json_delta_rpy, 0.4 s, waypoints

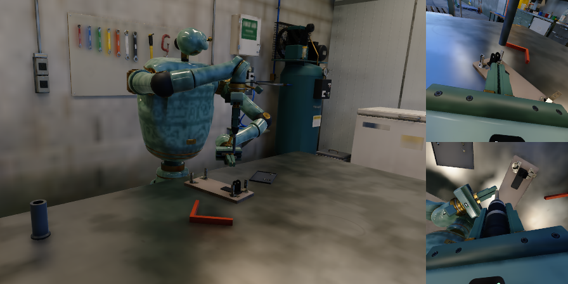R 499 -55 263, 0 0 -100, 71 -71 0, 33. L 488 -50 94, 80 -57 -17, -58 -82 0, 2. Base. Camera 1353 -945 447, -72 66 -21, 67 75 4

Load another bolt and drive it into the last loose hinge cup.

{"right": {"position": {"x": -2.1, "y": 0.8, "z": 0.8}, "rotation": {"roll": 0.1, "pitch": 0.2, "yaw": 0.0}, "grip": 0.00}, "left": {"position": {"x": 1.2, "y": 1.7, "z": -0.4}, "rotation": {"roll": -0.3, "pitch": -0.4, "yaw": 0.2}, "grip": 0.00}, "base": {"forward": 0.0, "left": 0.2, "turn_left": 0.0}}
